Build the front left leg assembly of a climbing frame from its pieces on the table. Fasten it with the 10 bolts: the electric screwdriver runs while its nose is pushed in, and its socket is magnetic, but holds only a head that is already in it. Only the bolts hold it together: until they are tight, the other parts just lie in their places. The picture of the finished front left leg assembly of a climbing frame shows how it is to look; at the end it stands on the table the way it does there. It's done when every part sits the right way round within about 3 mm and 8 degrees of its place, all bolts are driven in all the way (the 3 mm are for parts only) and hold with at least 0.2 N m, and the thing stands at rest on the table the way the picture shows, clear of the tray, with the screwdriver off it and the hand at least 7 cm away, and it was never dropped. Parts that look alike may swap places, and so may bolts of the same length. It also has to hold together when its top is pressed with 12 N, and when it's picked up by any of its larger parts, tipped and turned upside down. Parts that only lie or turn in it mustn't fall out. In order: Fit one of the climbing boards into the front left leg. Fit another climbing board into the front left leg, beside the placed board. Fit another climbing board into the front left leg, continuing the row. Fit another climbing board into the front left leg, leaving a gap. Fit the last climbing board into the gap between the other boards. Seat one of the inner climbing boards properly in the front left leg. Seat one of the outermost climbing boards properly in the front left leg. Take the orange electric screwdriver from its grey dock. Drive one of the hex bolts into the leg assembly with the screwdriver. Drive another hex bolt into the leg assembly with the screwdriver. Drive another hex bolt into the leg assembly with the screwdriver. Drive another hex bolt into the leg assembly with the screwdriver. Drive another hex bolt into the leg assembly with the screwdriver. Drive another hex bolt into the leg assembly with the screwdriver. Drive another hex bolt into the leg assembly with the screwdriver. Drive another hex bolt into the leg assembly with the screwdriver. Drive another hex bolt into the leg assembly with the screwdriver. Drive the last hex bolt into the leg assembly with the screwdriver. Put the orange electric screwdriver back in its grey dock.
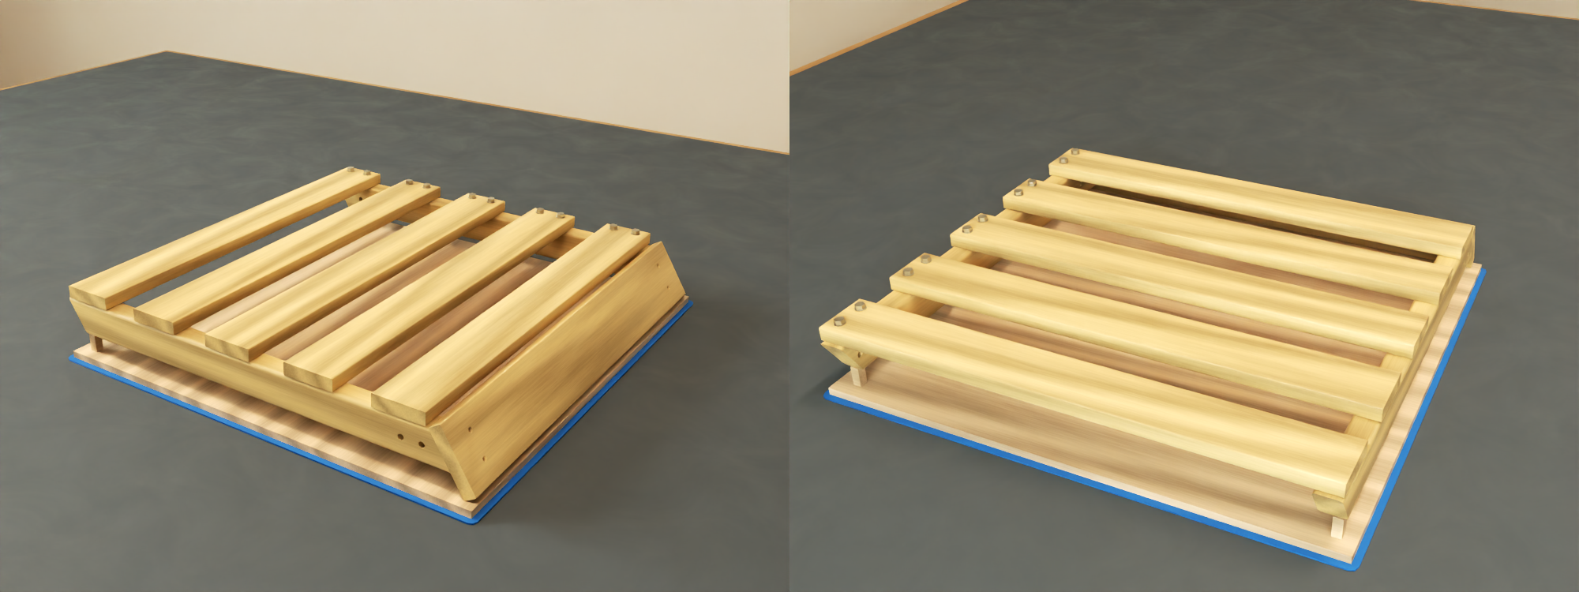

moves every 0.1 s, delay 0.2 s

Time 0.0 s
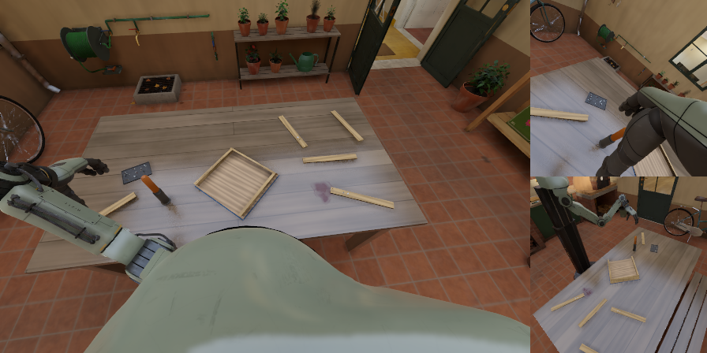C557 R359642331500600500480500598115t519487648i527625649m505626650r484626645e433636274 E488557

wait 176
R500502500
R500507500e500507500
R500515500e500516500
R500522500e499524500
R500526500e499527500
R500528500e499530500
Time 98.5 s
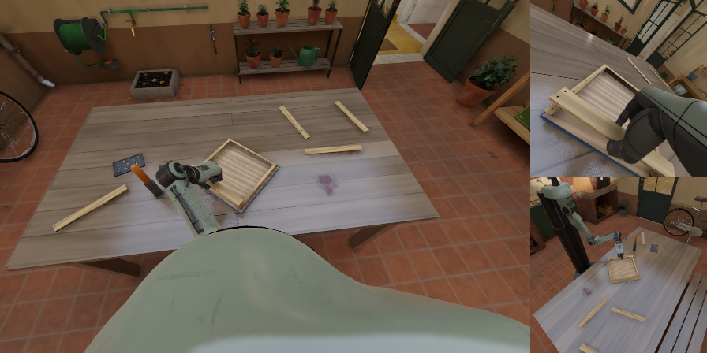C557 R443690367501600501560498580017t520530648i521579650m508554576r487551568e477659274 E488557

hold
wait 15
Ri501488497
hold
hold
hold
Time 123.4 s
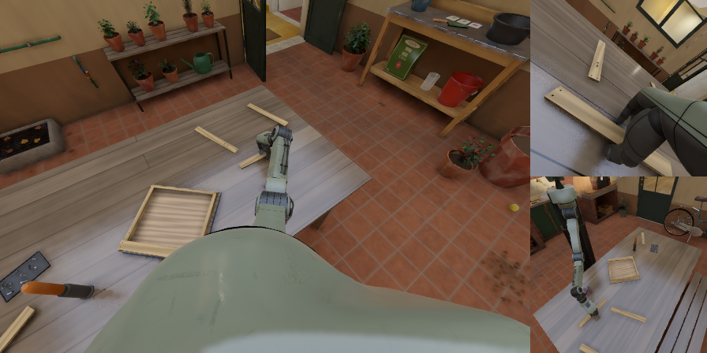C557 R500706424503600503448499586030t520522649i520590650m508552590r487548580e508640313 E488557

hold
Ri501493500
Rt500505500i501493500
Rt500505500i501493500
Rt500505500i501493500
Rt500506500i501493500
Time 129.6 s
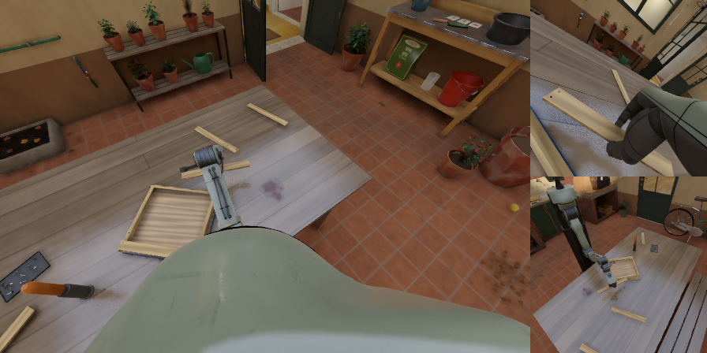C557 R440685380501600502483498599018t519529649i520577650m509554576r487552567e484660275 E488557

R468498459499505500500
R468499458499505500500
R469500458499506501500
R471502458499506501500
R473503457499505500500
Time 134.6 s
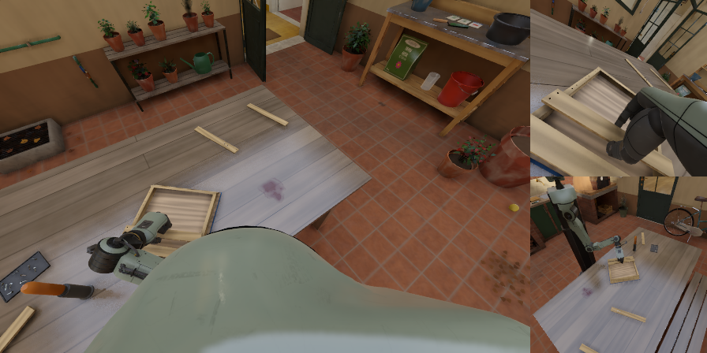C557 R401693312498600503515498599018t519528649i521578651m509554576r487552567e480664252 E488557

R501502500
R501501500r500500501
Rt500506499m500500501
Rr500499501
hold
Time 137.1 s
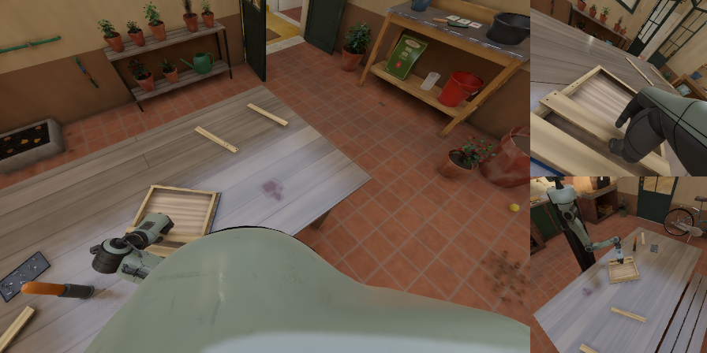C557 R401695311497600502515499599018t519530648i520583650m508552587r487549577e480664252 E488557

Rt500499500
Rt500502500
hold
hold
hold
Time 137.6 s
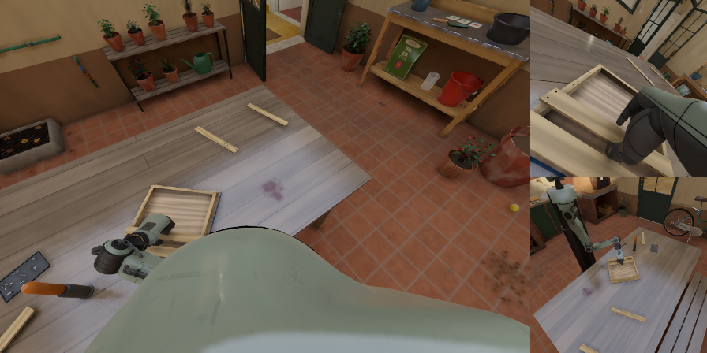C557 R401696311497600503515498599024t520526649i519586650m508553589r487548580e481664252 E488557

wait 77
R500499500
R500498500
R500494499
R500488499
R500482500
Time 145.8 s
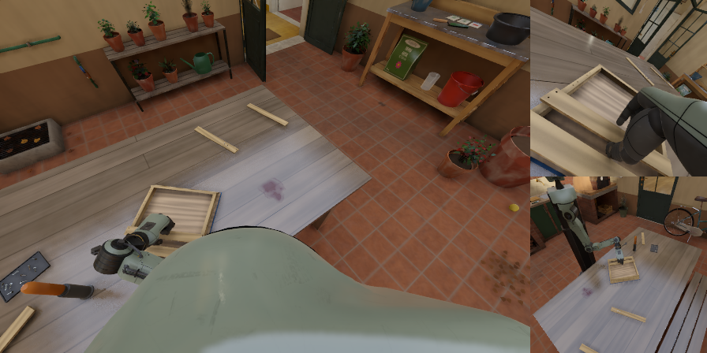C557 R401695311497600503515498599024t520526649i519586650m508553589r487548580e481664252 E488557

R500479500
R500479500
R500484500
R500490500
hold
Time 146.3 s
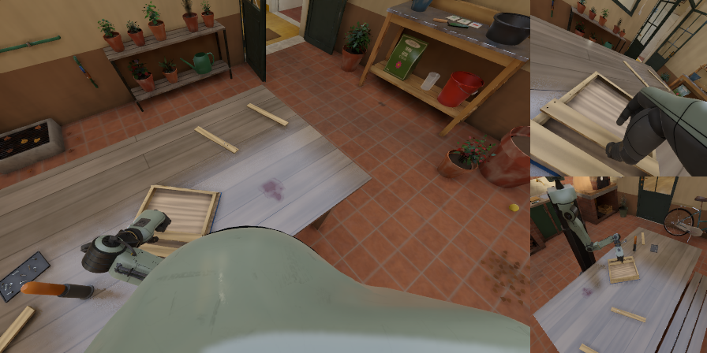C557 R401686311496600503515498599024t520526649i519586650m508553589r487548580e478664252 E488557

hold
hold
R500499500
hold
hold
hold
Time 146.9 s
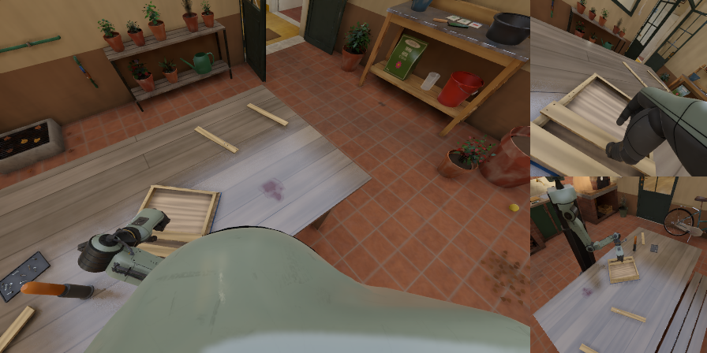C557 R401684311497600503515498599024t520526649i519586650m508553589r487548580e477663253 E488557

B500500499
R501500501 B500500496
R503500504500501500500 B500500491
R506500507500502500500 B500500485
R507500508500502500500 B500500479
R508500508500502500500 B500500473
R508500508500503500500 B500500468
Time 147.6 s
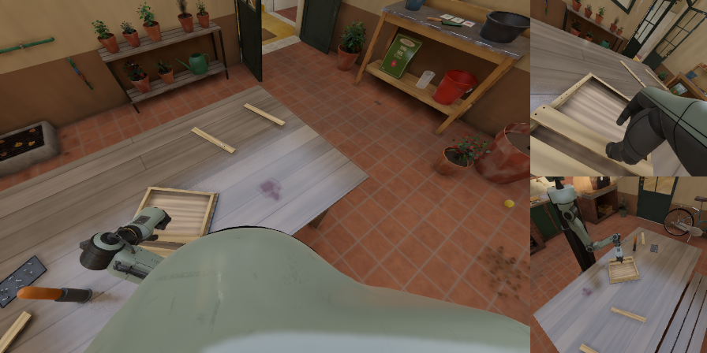C557 R403684313497600503517498599024t520526649i519586650m508553589r487548580e477663253 E488557

R507500508500503500500 B500500464
R507500508500502500500 B500500460
R507500507500502500500 B500500455
R507500507500502500500 B500500451
R506500507500502500500 B500500447
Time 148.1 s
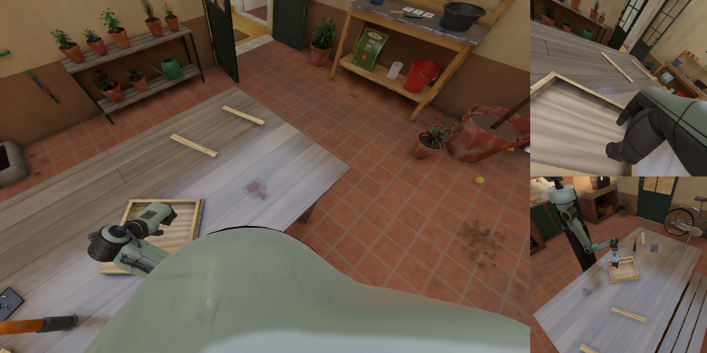C557 R407684317497600503521498598024t520526649i519586650m508553589r487548580e479663255 E488557

R506500506500502500500 B500500443
R506500505 B500500440
R505500505501501500500 B500500438
R504500504501502500500 B500500436
R504500503 B500500434
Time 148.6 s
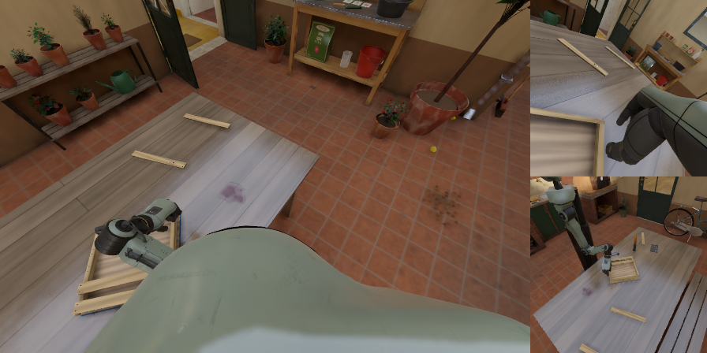C557 R410684321497600502524498597024t520526649i519586650m508553589r487548580e480664255 E488557

R503500503500501500500 B500500432
R503500503 B500500431
R502500502 B500500431
R502500501 B500500431
B500500431
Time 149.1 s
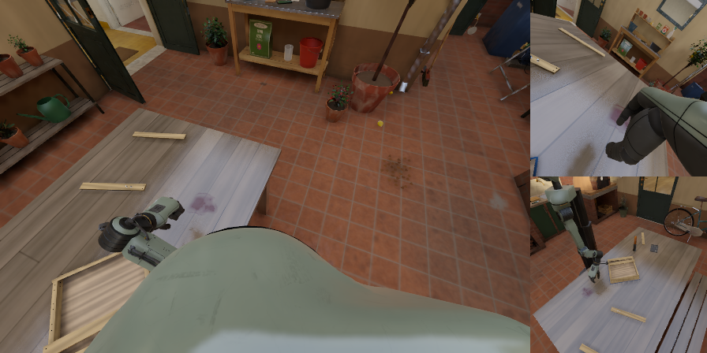C557 R412684323497600503526498596024t520526649i519586650m508553589r487548580e481664255 E488557

B500500432
R499500499 B500500433
R498500498 B500500435
R497499498 B500500437
R497499498500499500500 B500500440
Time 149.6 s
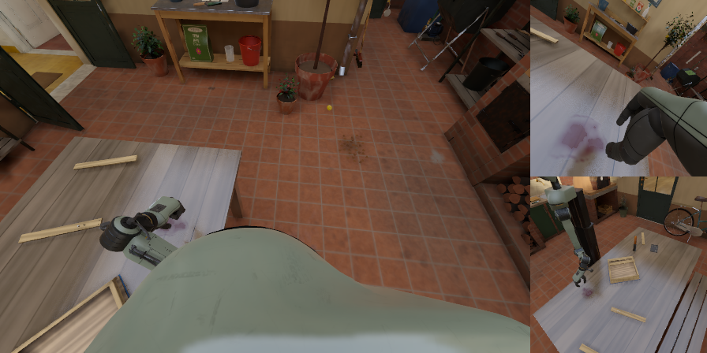C557 R412684323497600503526498596024t520526649i519586650m508553589r487548580e480664255 E488557

R497500497 B500500443
R496500495500499500500 B500500446
R495500495500498500500 B500500450
R495500495 B500500454
R495500494500499500500 B500500458
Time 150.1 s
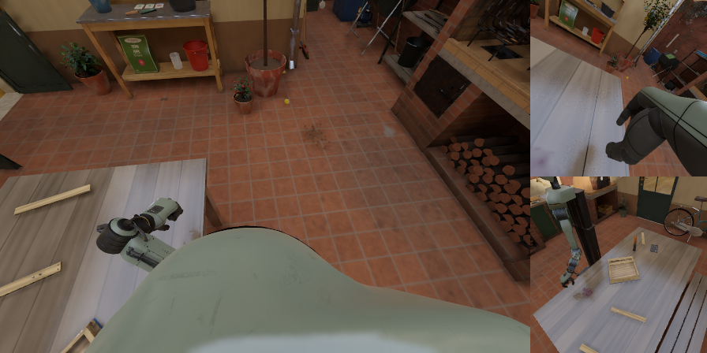C557 R410684321497600503525498597024t520526649i519586650m508553589r487548580e479664255 E488557

R494500494500498500500 B500500463
R493500494500498500500 B500500468
R493500493500498500500 B500500473
R493500492500498500500 B500500478
R493500492500497500500 B500500483
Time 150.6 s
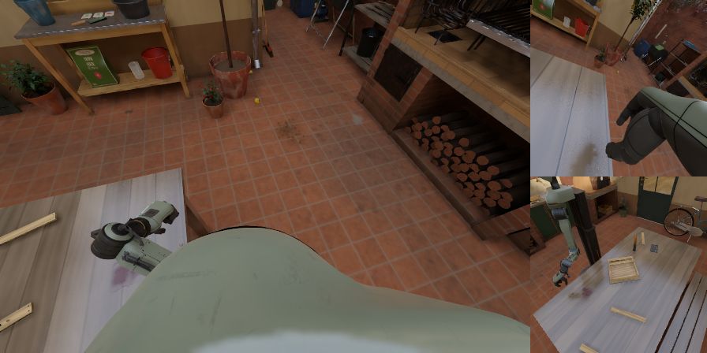C557 R407684318497600503522498598024t520526649i519586650m508553589r487548580e478663254 E488557

R493499492500497500500 B500500489
R493499492500498500500 B500500495
R493500492500498500500
R494500493500498500500
R496500495
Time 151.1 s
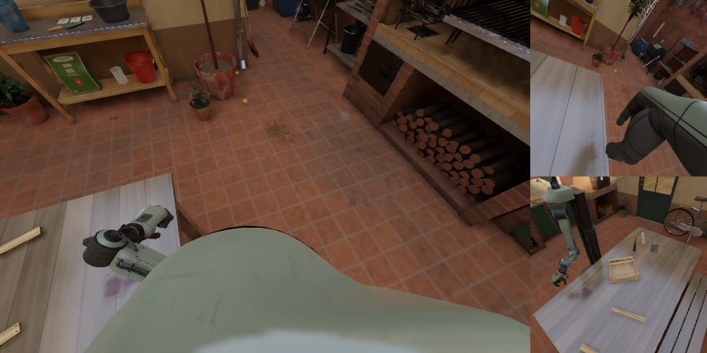C557 R403684313497600503517498599024t520526649i519586650m508553589r487548580e477663253 E488557

R498500497500499500500
hold
hold
hold
hold
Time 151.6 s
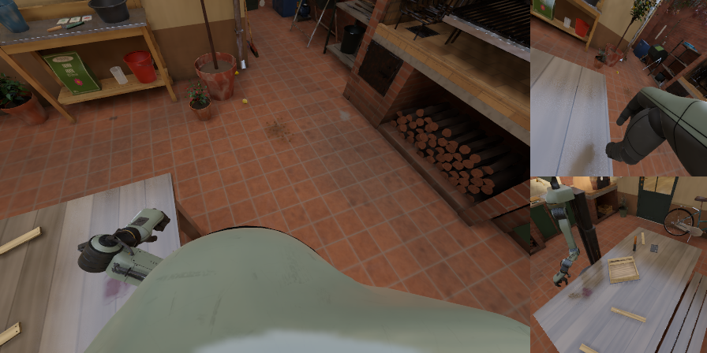C557 R401684311497600503515498599024t520526649i519586650m508553589r487548580e477663253 E488557

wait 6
B501500502
R498500498500499500500 B504500507
R495500494 B507500514
R493500492500498500500 B511500520
R493500491500497500500 B514500526
R493501492500497500500 B516500531
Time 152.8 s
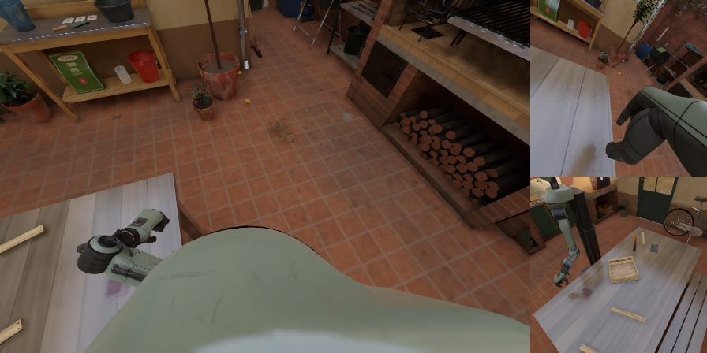C557 R400684309497600503514497599024t520526649i519586650m508553589r487548580e476663253 E488557

R493500491500498500500 B519501536
R493500491500498500500 B522501541
R494500492500498500500 B524501545
R495501493499498500500 B526501549
R495500493499498500500 B528501554
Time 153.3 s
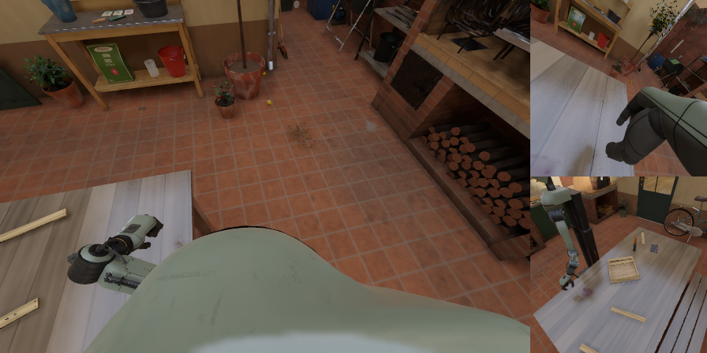C557 R396684305497600503509497600024t520526649i519586650m508553589r487548580e475663252 E488557

R495500493500498500500 B530502558
R495500493500498500500 B532502561
R496500494500498500500 B534502562
R498500496 B534502564
R498500497500499500500 B535502566
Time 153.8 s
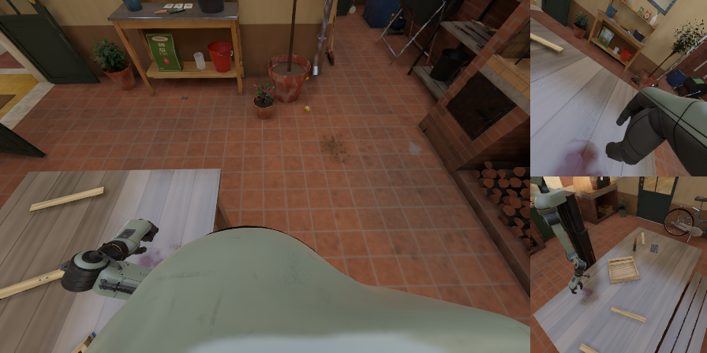C557 R394684301497600503505497600024t520526649i519586650m508553589r487548580e474663252 E488557

R498500496 B536502568
R498500497500499500500 B537503569
R498501498 B537503569
B536503567
R500500501 B536503566
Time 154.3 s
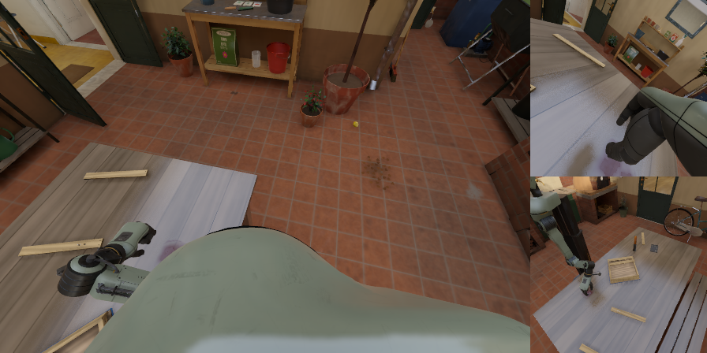C557 R392684299497600503503497600024t520526649i519586650m508553589r487548580e473663251 E488557

R501499501 B535502565
R502500502 B534502563
R502500502500501500500 B533502562
R501500502 B532502559
R501500504500501500500 B529502556
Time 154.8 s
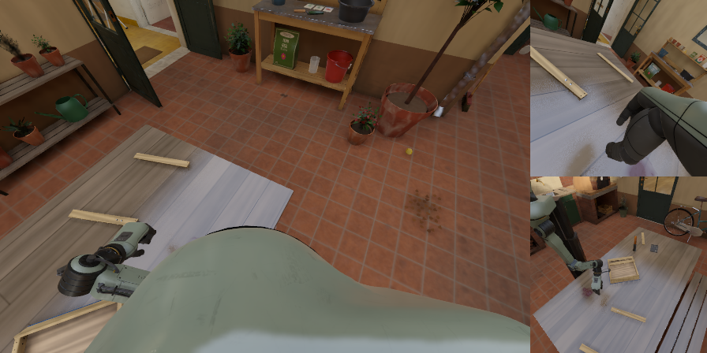C557 R393684299497600503503497600024t520526649i519586650m508553589r487548580e474663251 E488557

R503500505 B528502553
R504499505500502500500 B526502547
R505499506 B523502542
R505500508500502500500 B520501538
R505500507500502500500 B518501534
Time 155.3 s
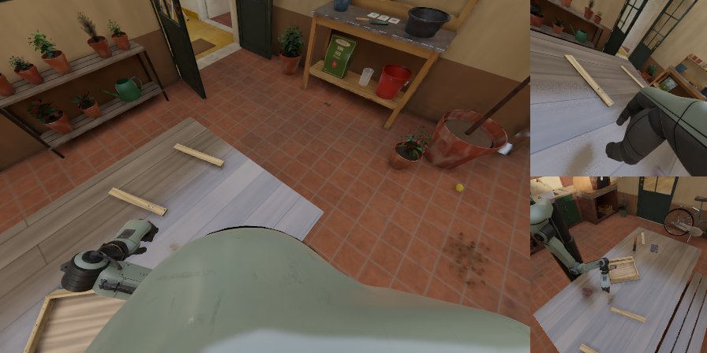C557 R394684302497600503506498600024t520526649i519586650m508553589r487548580e474663251 E488557

R505500507500502500500 B516501530
R505500507500502500500 B513501525
R506500508500502500500 B509501518
R507499508500503500500 B506501513
R507499508 B503501508
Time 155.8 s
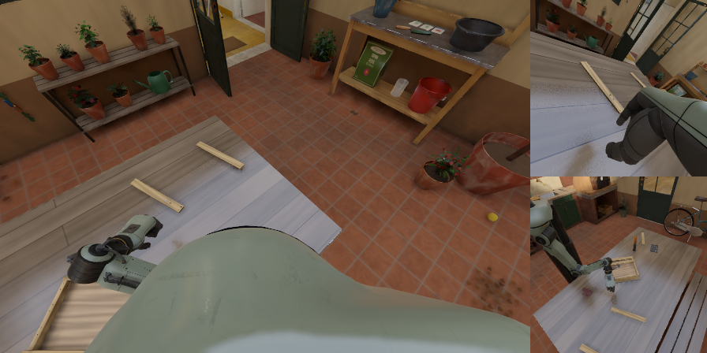C557 R397684306497600502510498600024t520526649i519586650m508553589r487548580e476663252 E488557

R506500508501502500500
R506500508501502500500
R505500505500502500500
R502500503
hold
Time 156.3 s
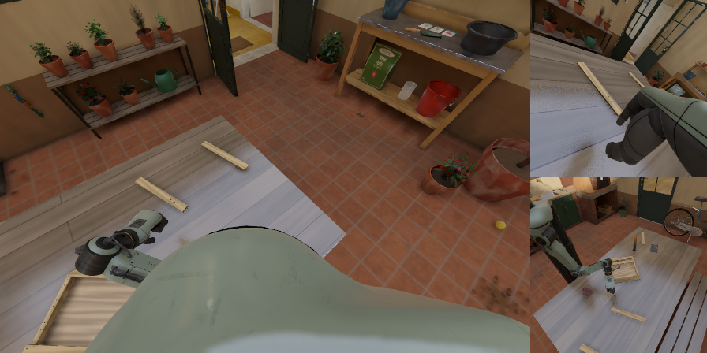C557 R400684310497600503514497599024t520526649i519586650m508553589r487548580e477663252 E488557

R500499501
R501500500
R501500500
hold
hold
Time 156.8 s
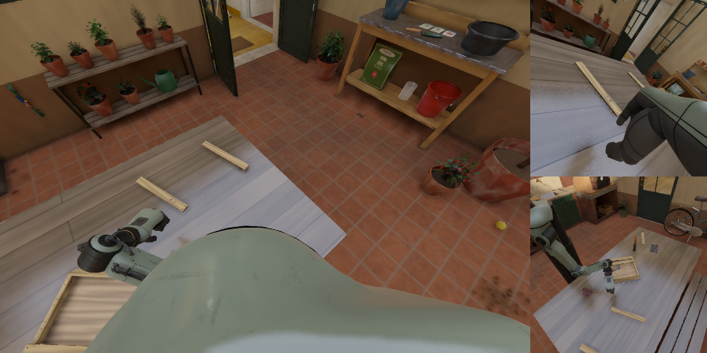C557 R401684311497600503515498599024t520526649i519586650m508553589r487548580e477663253 E488557

B500500500
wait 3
R501500501t500498500i500502500
R503501506500501500500t500496500i500504500
R505502513
R509503525500503501500
R513505535501504502500
R516506543501505502500
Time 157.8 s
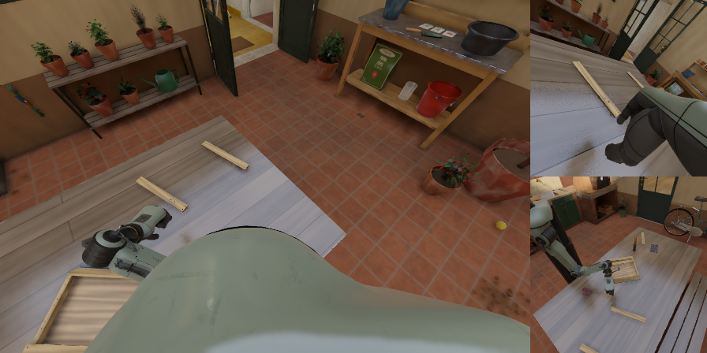C557 R403685317497600503517498599029t519523649i519590650m508553589r487548580e477663254 E488557

R518506547501505501500
R518504547501505501500
R519504547501506502500
R518504547502506502500
R517504546502506502500
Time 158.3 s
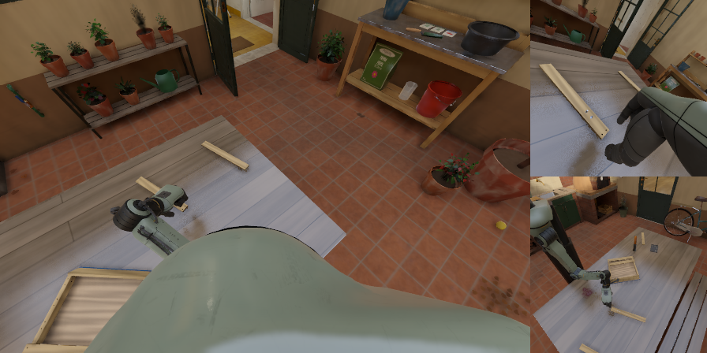C557 R413688342494600503526498596029t519522649i519590650m508553589r487548580e477662261 E488557

R518505546502506501500
R519506547502505501500
R519507547501505502500
R518506548501506502500
R517505549502506501500
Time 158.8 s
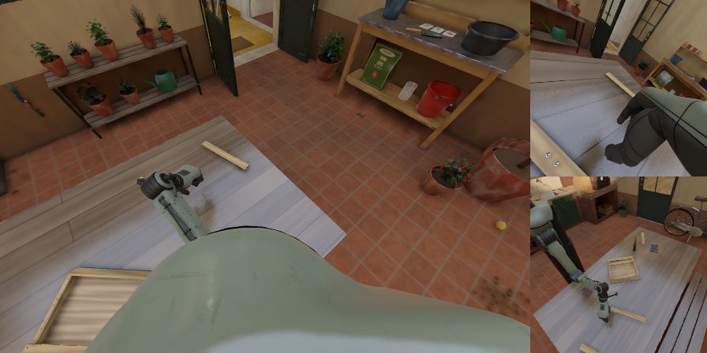C557 R423691368492600505536498593029t519522649i519590650m508553589r487548580e475659272 E488557

R517505549502505501500
R517505548502505502500
R517506548502506502500
R517507548502506502500
R517506547502506501500
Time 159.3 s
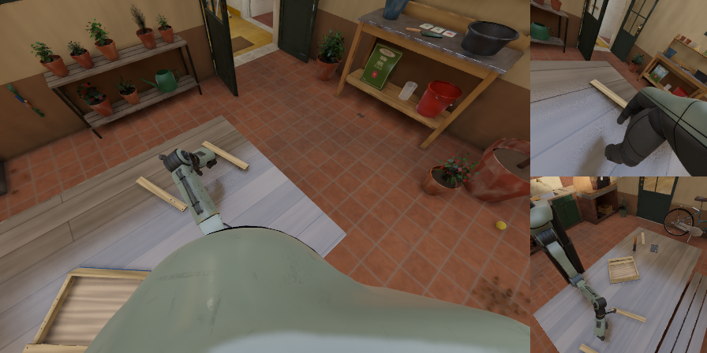C557 R432694395490599508546498589029t520522649i519590650m508553589r487548580e472652289 E488557

R517505547502506501500
R517504546502505502500
R515503541501505502500
R512503533501504501500
R508502523502503501500
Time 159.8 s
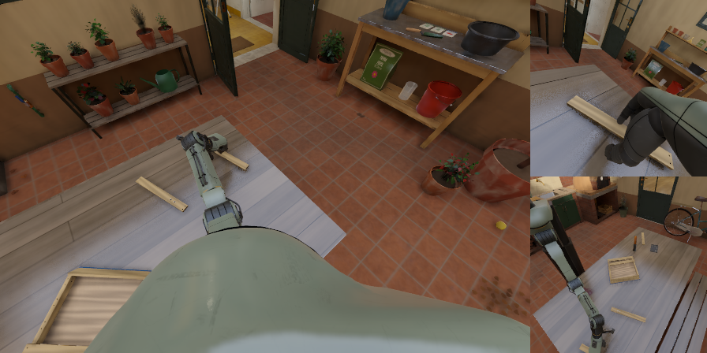C557 R441698420488599510555499584029t520522649i519590650m508553589r487548580e471639307 E488557

R506502514
R502501506
hold
hold
hold
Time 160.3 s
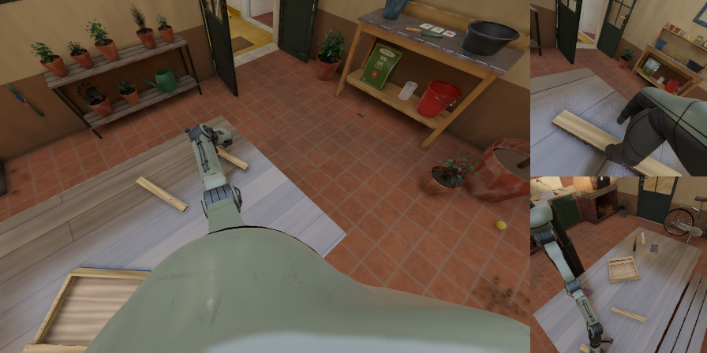C557 R444698427487599511557498582029t520522649i519590650m508553589r487548580e470634314 E488557

hold
hold
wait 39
R501500499498500498500
R501500497497501496500
R501499495495502493500
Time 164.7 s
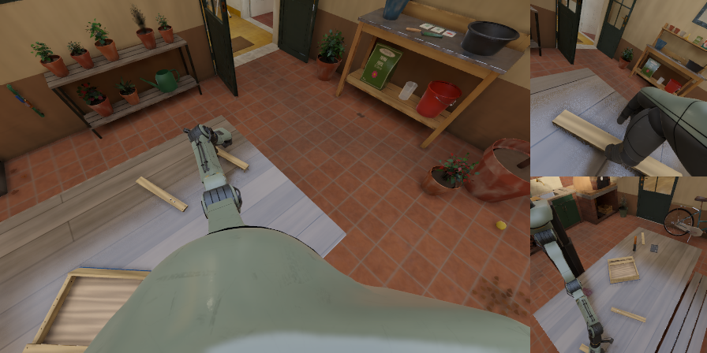C557 R444699427488599510557498582029t520522649i519590650m508553589r487548580e470634314 E488557

R501499493493502491500
R502498494494502491500
R502499495495502492500
hold
R500499499499500498500
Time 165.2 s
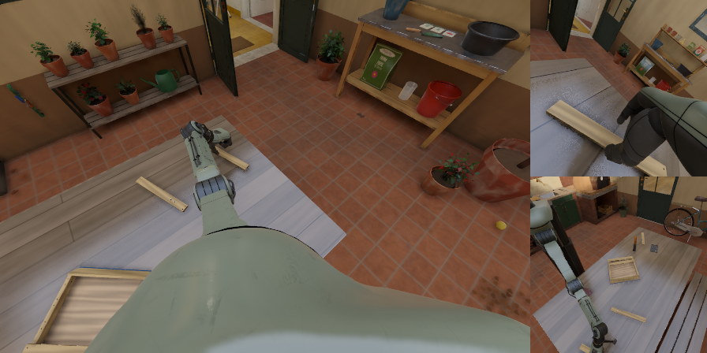C557 R445698424502600502559498581029t520522649i519590650m508553589r487548580e466628317 E488557

hold
hold
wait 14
R501500499
R503501498
R506504496
